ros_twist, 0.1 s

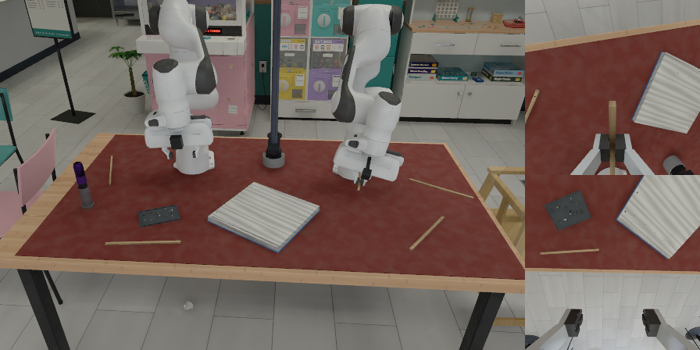R 582 -259 348, -2 7 -100, -6 100 7, 64. L 542 299 250, 8 -20 -98, -18 -97 19, 5. Camera 1731 66 973, -86 -6 -51, -7 100 0

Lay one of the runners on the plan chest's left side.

right_twist: {linear: {x: -0.139, y: 0.176, z: -0.086}, angular: {x: 0.24, y: 0.11, z: 0.27}}
right_gripper: {position: 0.026}
left_twist: {linear: {x: -0.016, y: -0.188, z: 0.113}, angular: {x: -0.77, y: -0.11, z: 0.37}}
left_gripper: {position: 0.000}
